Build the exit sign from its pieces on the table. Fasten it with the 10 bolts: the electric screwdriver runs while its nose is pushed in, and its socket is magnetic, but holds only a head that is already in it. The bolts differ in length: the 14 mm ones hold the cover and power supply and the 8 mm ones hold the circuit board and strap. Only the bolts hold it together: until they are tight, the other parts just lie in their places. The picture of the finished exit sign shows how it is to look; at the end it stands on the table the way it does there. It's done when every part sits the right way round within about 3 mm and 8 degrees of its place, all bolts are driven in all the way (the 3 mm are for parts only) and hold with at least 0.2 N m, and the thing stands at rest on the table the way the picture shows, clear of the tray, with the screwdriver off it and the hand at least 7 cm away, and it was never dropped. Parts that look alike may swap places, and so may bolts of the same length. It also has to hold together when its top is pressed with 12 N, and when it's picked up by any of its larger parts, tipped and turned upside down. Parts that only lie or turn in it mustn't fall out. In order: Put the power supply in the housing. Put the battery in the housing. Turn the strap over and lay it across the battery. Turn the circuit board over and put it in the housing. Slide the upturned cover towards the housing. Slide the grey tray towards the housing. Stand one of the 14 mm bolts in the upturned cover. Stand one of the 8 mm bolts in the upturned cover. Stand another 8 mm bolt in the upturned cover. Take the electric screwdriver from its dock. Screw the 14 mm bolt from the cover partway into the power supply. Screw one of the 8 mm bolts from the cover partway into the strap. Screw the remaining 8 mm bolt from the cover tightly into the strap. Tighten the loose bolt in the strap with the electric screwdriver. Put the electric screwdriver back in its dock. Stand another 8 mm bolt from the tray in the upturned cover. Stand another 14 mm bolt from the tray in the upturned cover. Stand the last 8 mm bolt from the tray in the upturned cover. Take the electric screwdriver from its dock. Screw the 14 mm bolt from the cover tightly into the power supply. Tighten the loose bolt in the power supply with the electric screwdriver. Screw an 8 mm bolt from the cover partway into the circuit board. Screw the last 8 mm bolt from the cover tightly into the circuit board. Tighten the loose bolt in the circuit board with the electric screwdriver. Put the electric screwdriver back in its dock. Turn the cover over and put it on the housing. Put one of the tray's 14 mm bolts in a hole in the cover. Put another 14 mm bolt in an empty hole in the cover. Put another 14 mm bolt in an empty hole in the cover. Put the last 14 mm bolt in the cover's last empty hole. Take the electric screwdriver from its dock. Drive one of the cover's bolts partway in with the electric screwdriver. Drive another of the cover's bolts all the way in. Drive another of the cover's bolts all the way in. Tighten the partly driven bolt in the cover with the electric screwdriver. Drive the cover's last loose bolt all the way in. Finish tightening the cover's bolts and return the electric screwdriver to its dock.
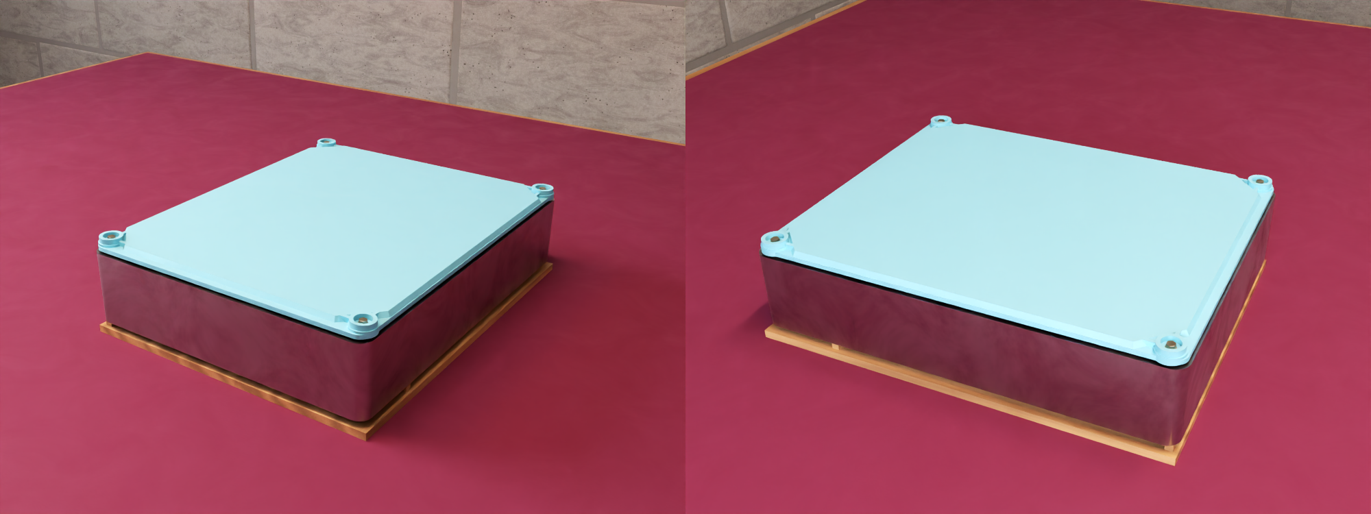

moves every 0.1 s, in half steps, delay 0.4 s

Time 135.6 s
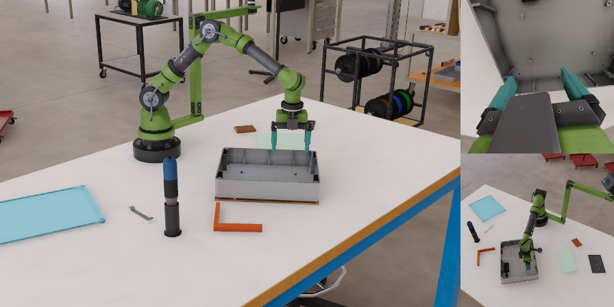C523 R553679678500600501400500501094e490590712

R492498603500494502500
R486502604500492502500
R482502605500492500500e477484516
R478504604500494500500e478484501
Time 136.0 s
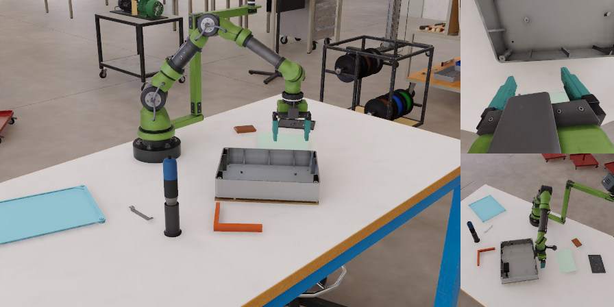C523 R554678701501600501400501495094e487587721

R473504601500494500500e481488505
R465504601500492500500e481488507
R458504600500492500500e479488505
R449500598500492500500e479488505
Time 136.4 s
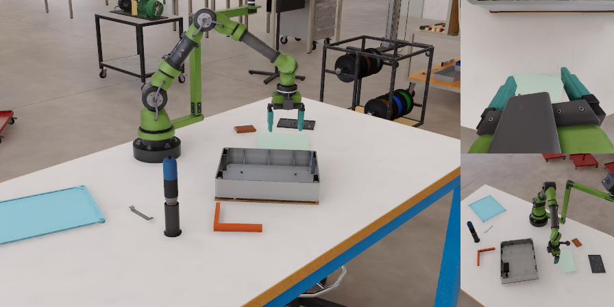C523 R551678724500600500401500490094e482584726

R441498596500492500500e478488503
R435496591500492500500
R434496586500494502500e479490505
R434498586500492502500e488494501
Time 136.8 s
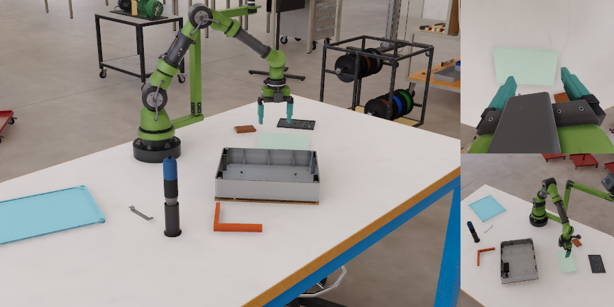C523 R542679746500600500401500484094e478581727

R437504581500492500500e496498501
R450526565
R469554540500498502500e534518506
R485558522502498501500
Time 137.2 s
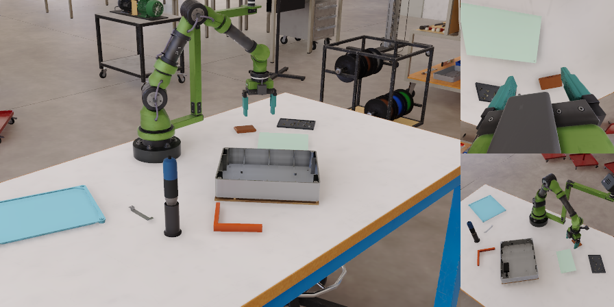C523 R528678765500600500402500479094e473579728

R494542510502498500500
R499524502
hold
hold
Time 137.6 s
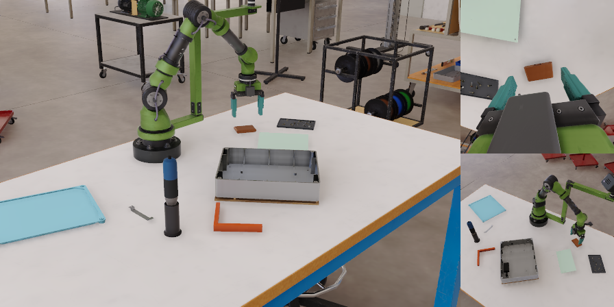C523 R520687775500600500403500476094e478582730

hold
hold
hold
hold
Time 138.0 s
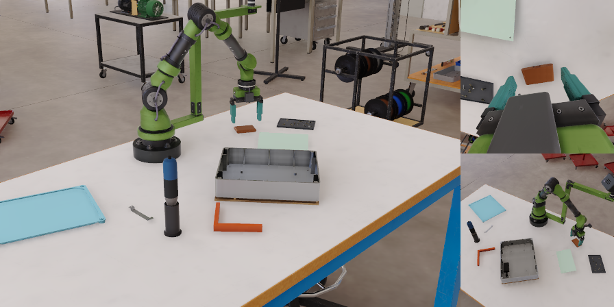C523 R520690775500600500403500475094e480583731

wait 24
R500506500
R500518500
R500530500
R502536500e525518502
R501536498
R502532500e526520496
R500524502
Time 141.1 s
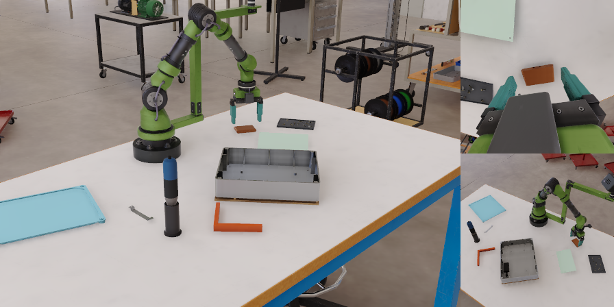C523 R520693775500600500403500475094e482584732

R500512500
R500504500
hold
hold
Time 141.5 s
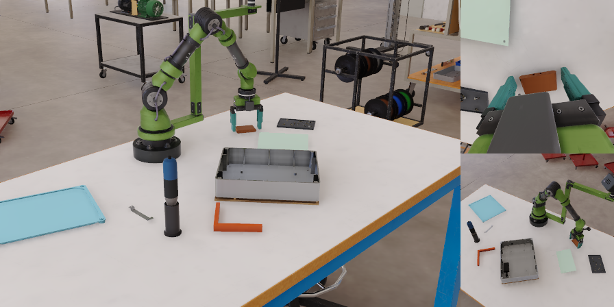C523 R520700775500600500403500475094e487588731

hold
hold
hold
hold
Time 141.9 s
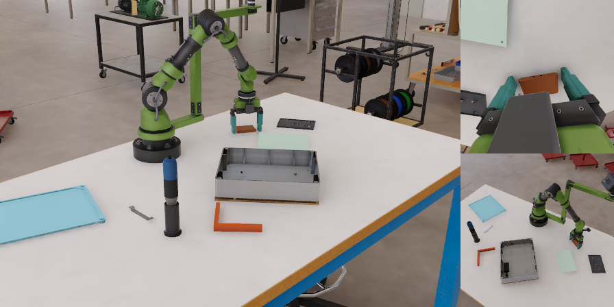C523 R520701775500600500403500475094e487588731

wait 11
R500500500500500500494
hold
hold
hold
R500500500500500500504
R500500500500500500504
R500500500500500500504
R500500500500500500504
R500500500500500500504
R500500500500500500504
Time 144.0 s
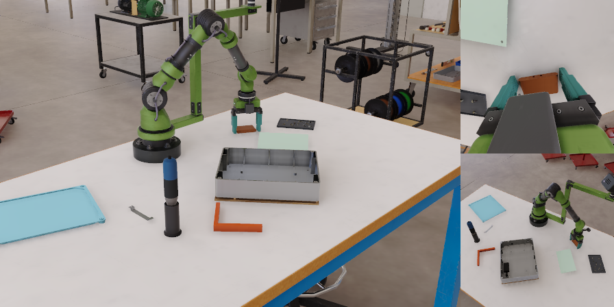C523 R520701775500600500403500475082e487588731

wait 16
R500498500
R502486500
R502470500
R502444501
R502424500
R505414488500492500500
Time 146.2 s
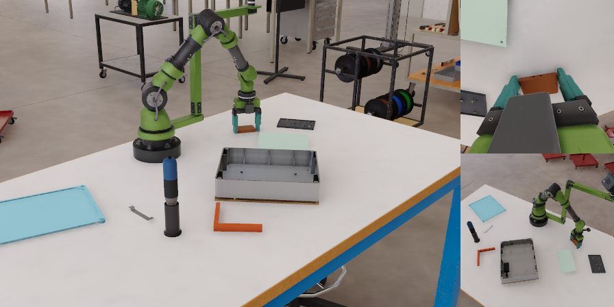C523 R520701775500600500403500475079e487588731

R514416472500482500500
R528442446500464500500
R543476420500446500500
R548496408500440502500e511506450
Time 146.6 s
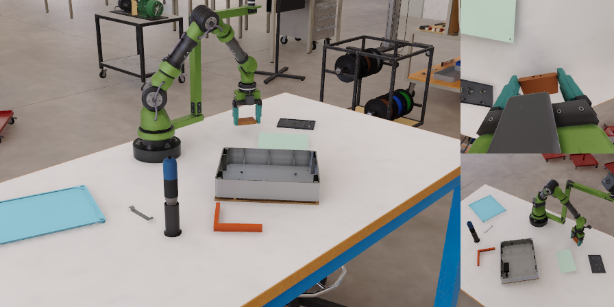C523 R520688775500600500403500474079e479582728

R548500410500438500500
R546500407500436500500
R541498404500436500500
R532498402500436500500
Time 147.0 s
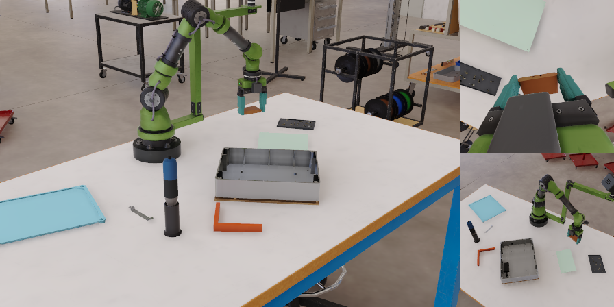C523 R527679761500600500416500446079e476580719

R527498399500436500500
R523498398500438500500
R519498399500438500500
R511498401500438500500e490512449
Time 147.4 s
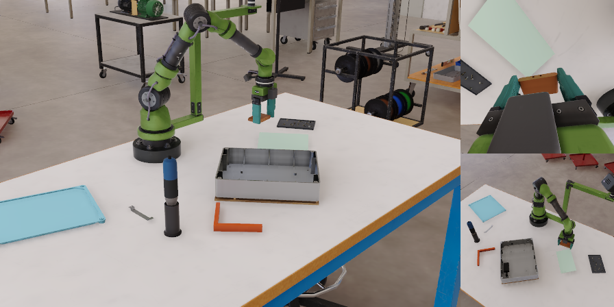C523 R536679741500600500449500414079e477581708

R505498402500440500500
R499498402500440500500
R494496399498438500500
R488496396498438500500
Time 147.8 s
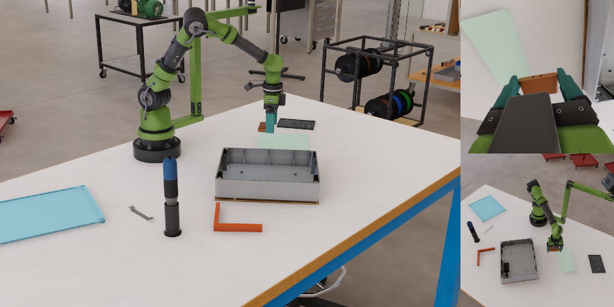C523 R541679719500600500494500400079e475583698

R481496396500440500500
R471498398500440500500
R464502400500440500500e461510456
R458500403500442500500
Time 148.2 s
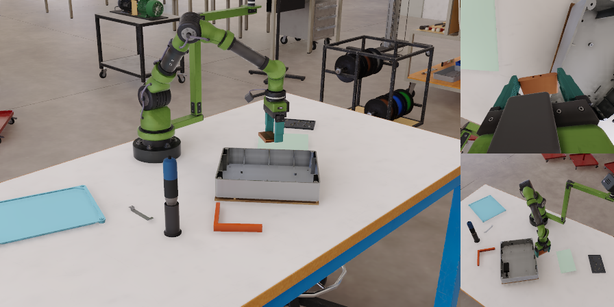C523 R540678697500600500539500408079e471585688

R454494404500442500500
R455494406498442500500
R457498407498442500500
R461502413500446500500
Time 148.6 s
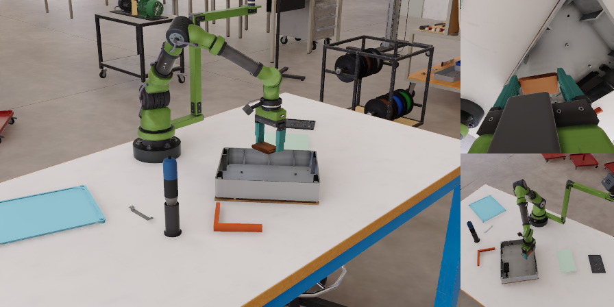C523 R534679674500600501575500434079e463587678

R462504419500452500500
R474518444498468500500
R488536474498484500500
R498550492e504524474
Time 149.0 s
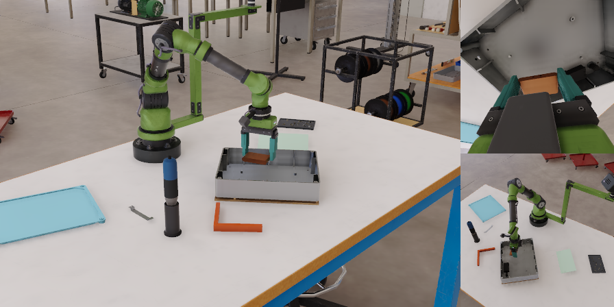C523 R524678654500600500596500471079e455590672

R501556498
R502548500
R500536500
R500518498
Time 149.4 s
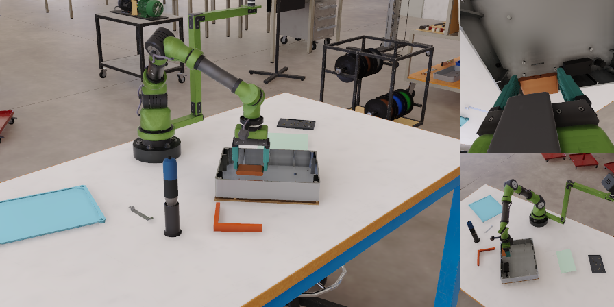C523 R519684644500600500600500491079e453594666

hold
R500498500
R500498500
hold
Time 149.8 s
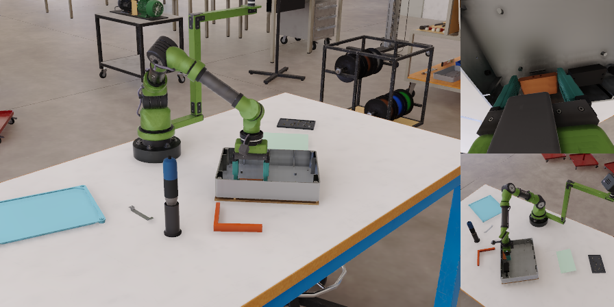C523 R519694644500600500600500491079e455598663

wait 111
R500498500502500500500
R500502502506498501500
R500504502508498500500
R501504504508500500500
R500502502508500500500
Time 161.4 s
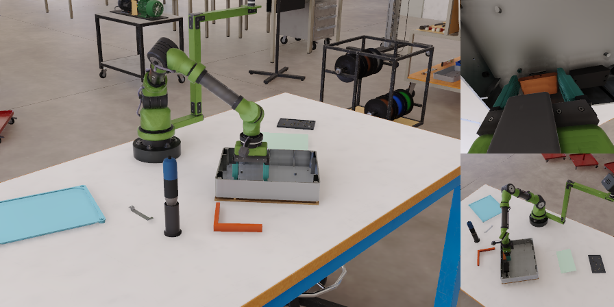C523 R519695644500600500600500491079e455598663

hold
hold
hold
hold
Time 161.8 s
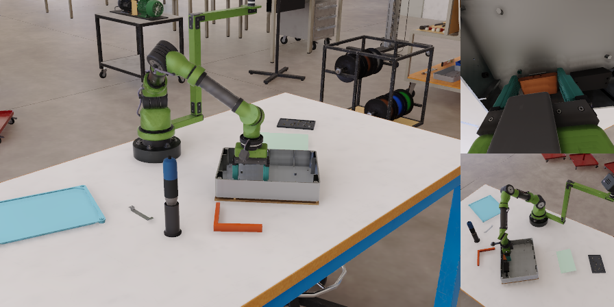C523 R520696644500600507600501491079e455601661

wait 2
R500500500
R500502500
R500504500
R500502498
R500502498
hold
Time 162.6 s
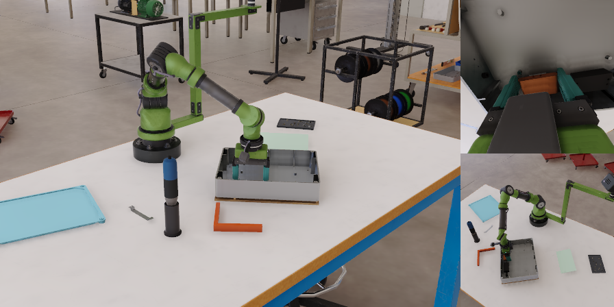C523 R520696644500600508600501492079e455601660

R500498500
hold
hold
hold
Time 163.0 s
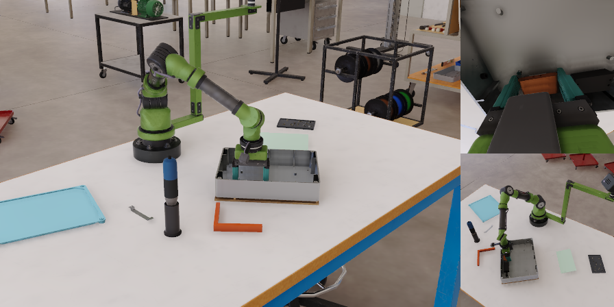C523 R519697644500600508600501492079e455602660

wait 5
R501496498
hold
hold
R500498498
R499498496
hold
hold
R501498498
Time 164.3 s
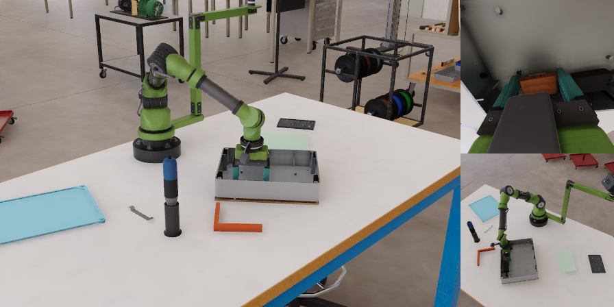C523 R520697644500600508600501492079e455602660

hold
R501498498
R501498496
hold
hold
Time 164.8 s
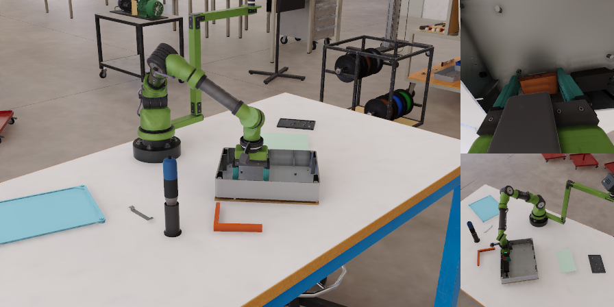C523 R520697643500600508600501492079e455602660

hold
hold
hold
hold
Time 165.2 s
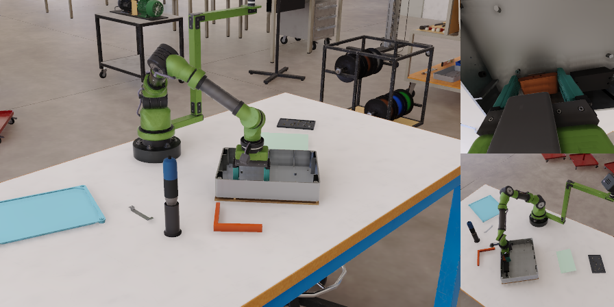C523 R520697643500600509600501491079e455602660

hold
R499500496496500501500
R500500498494500501500
R498502499494500499500
R498502499494500499500
R498502499494500501500
R498502499494500501500
R498502499
R498502500496500501500
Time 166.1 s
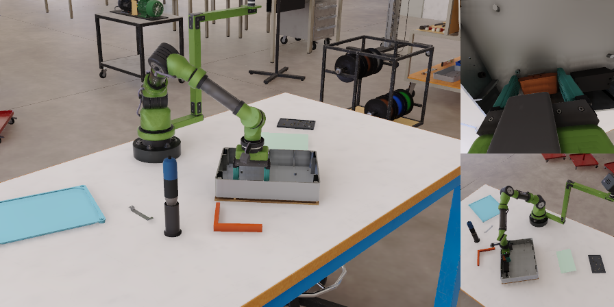C523 R520697643500600505600501491079e456601661

hold
R498502500
R498502500
R500498500500500500500
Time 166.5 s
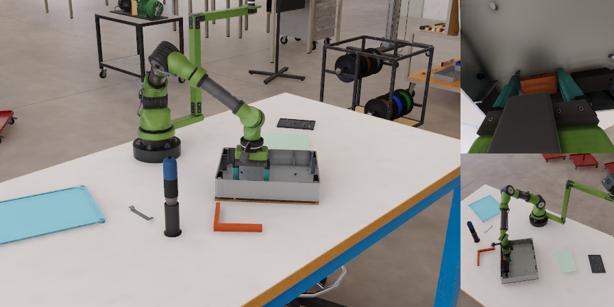C523 R520698643500600502600501491079e456600662

hold
R500498500
hold
hold
hold
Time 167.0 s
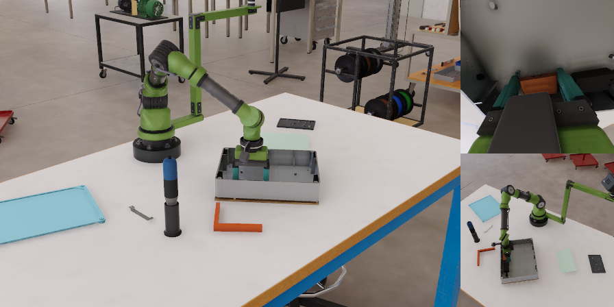C523 R520698643500600501600500491079e456600662

hold
R500500500500500502514
R498500500500500502506
hold
hold
R500500500
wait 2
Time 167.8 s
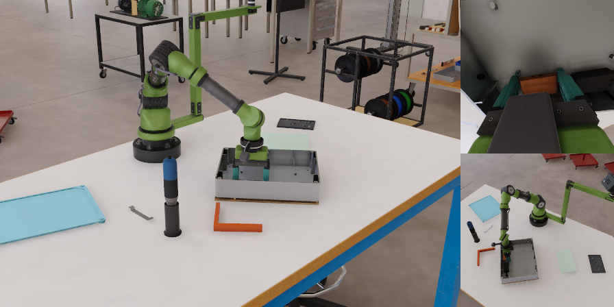C523 R519698643499600501600501491092e456600662

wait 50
R500494500
R500480500
R500462500
R500446500
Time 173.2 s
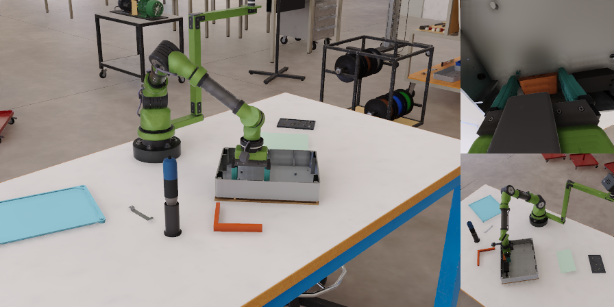C523 R519698643499600501600501491085e456600662

R502434500500500500494
R502432501
R490444494501508498500
R473466480502524491500
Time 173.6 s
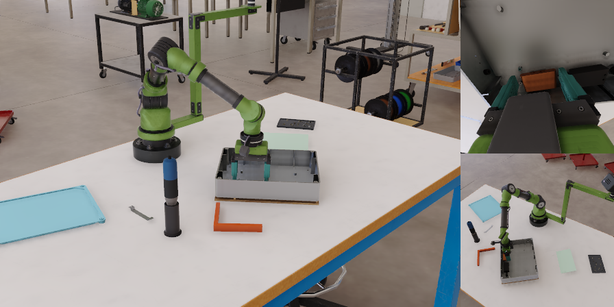C523 R519690643499600501600501491085e455596665

R455486466501540485500
R438496455502554483494
R427500452504560481500
R425500454503562479494e441478528
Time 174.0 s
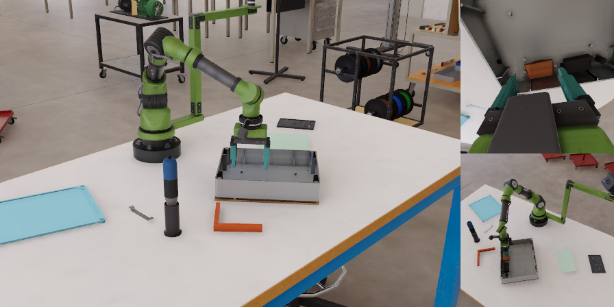C523 R517678641502600501599498483079e450591669

R426500456505562476500e460472538
R425500454505560476494e475472541
R424500457505560478500e481476540
R422498465505560478494e485478539
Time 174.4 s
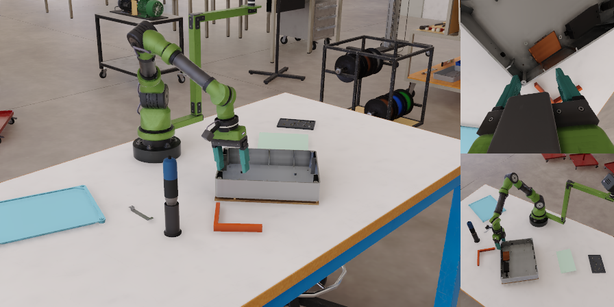C523 R502678632517599499581486444067e437586673

R421498470505560476500
R419498472506560474494
R418498476506560474500
R417498481506560474494
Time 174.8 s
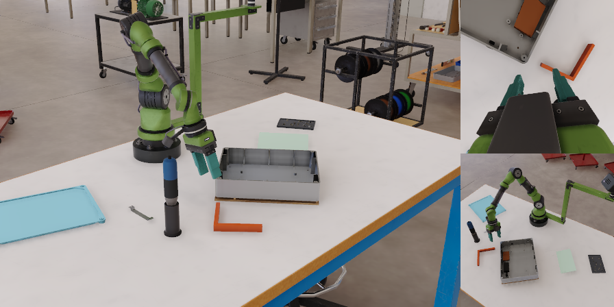C523 R486678623532594491544477413055e432581682

R416498485508558471500
R417498489507558470494
R416496491505558468500
R414498492505558468494
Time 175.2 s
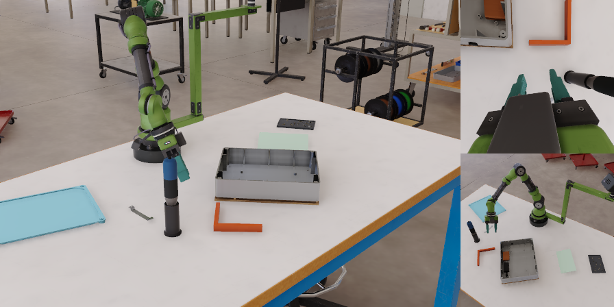C523 R467678618543588478497477403043e431578689

R414508494507554470500
R419522499505550470494e494512477
R440542500503540477500e498520459
R469564499502520489500e501530442
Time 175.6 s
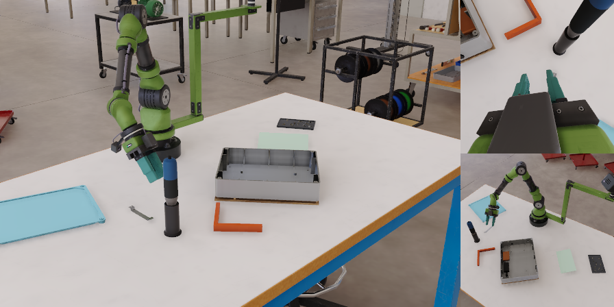C523 R449677616549578461452487413031e429577691

R490566500501506498500e503532442
R498548500e510526456
R500526500
R500510500
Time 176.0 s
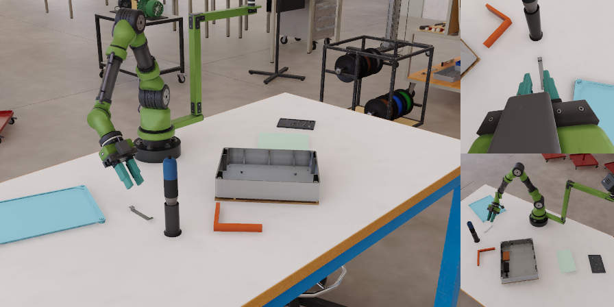C523 R436686615549571450429500430025e428581683

R500502500
hold
hold
hold
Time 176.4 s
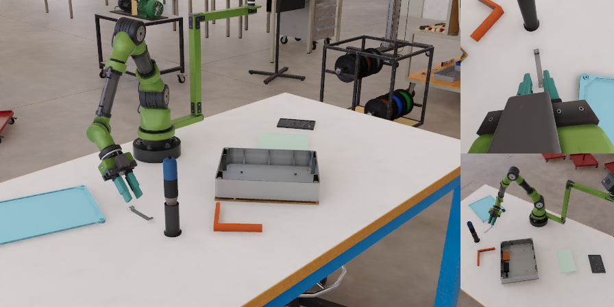C523 R436693616549571450429500430025e430585677

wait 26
R500508498
R499518496e507514480
R497524497
R498524499e507518476
R498518499
hold
